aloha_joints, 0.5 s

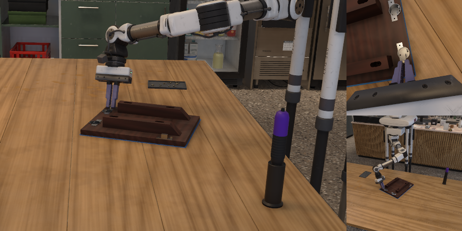R joints -42 89 107 88 111 86 59, 815 75 32, 10 38 -92, 94 -33 -3, 6. Torso joints 642. Base. Camera 886 1872 591, -14 -94 -31, -99 14 5
[-0.735, 1.547, 1.868, 1.539, 1.931, 1.495, 1.034, 0.05, 0.642, 0.000, 0.000, 0.000]

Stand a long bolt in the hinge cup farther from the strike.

[-0.620, 1.789, 2.163, 1.539, 1.660, 1.221, 0.975, 0.18, 0.642, 0.000, 0.000, 0.000]
